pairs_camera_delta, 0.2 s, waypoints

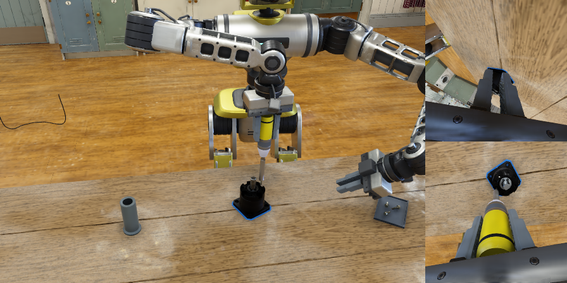R 133 -17 985, 1 82 58, -97 14 -19, 34. L 340 116 1020, -63 38 68, -16 79 -59, 12. Base. Camera 1535, 0 -82 -57

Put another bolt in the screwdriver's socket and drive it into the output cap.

R: position x=+0 y=+3 z=+2 grip=-10 | L: position x=+41 y=+8 z=+5 rotation rx=-1.0 ry=+2.0 rz=-16.2
